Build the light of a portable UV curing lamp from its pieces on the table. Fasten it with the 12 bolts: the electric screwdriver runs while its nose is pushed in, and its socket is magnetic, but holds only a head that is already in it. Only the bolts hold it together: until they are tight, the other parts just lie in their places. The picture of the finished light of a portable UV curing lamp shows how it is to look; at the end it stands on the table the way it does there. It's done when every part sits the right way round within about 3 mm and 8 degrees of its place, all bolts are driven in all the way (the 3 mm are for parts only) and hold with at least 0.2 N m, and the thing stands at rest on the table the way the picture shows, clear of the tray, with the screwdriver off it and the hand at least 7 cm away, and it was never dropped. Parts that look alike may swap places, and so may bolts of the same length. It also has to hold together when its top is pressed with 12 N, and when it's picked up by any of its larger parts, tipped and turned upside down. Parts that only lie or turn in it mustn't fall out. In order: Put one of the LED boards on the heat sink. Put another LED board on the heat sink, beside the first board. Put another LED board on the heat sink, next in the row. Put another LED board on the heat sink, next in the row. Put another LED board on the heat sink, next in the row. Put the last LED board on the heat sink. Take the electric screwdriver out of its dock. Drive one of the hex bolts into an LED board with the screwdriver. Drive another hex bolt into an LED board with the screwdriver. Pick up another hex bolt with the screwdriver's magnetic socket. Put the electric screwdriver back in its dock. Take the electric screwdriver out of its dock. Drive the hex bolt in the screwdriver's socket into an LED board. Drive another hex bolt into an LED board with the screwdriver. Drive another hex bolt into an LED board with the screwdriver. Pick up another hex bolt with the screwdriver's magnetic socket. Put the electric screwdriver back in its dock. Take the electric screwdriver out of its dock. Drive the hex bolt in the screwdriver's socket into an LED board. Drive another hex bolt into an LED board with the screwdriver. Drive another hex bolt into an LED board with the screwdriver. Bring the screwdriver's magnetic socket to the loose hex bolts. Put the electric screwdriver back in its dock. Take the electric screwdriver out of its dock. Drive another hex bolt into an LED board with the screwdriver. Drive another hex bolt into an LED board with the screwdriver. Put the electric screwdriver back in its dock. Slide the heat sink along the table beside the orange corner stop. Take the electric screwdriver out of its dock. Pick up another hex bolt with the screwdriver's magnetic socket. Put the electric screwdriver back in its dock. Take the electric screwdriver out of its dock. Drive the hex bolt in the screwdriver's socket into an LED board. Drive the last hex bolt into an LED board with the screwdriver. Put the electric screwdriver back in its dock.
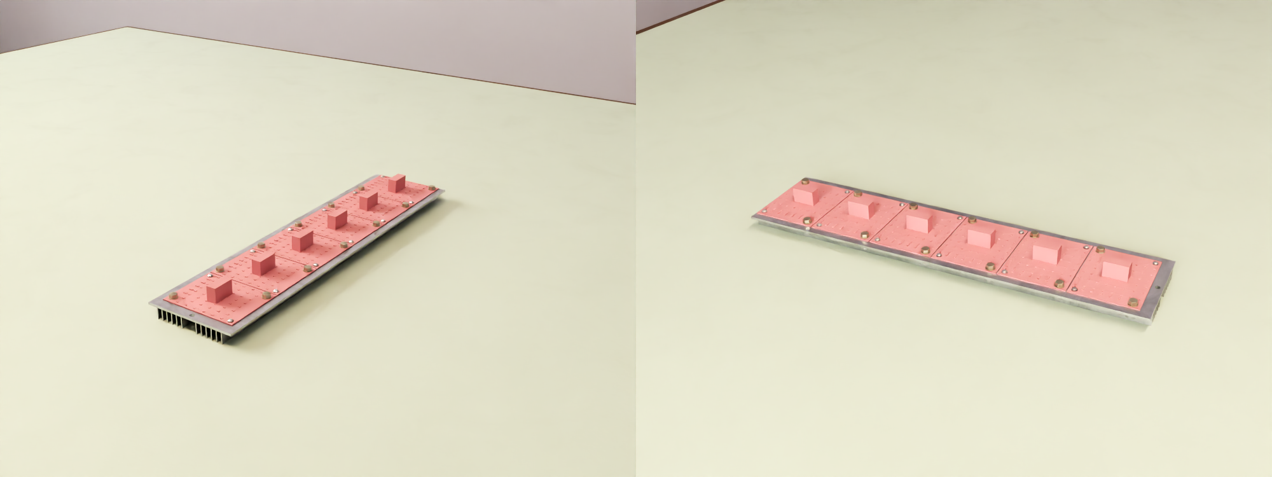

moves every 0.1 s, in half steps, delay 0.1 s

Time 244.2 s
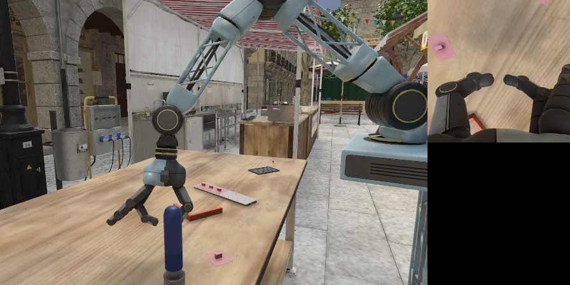C509 R464584427494598481401492494018t500478658i530625657m500520661r470622660e539427468

R463498397499518502500
R464498395501518503500
R463500399501518503500
R465500400499516502500
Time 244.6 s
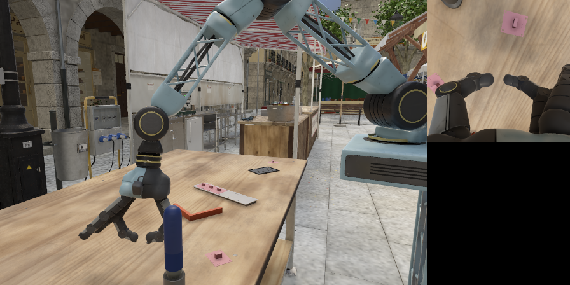C509 R456584405491598482401492507018t500478658i530625657m500520661r470622660e536432450

R464504405500514500500
R466506413500512500500
R474506430501508503500
R485504454501506503500
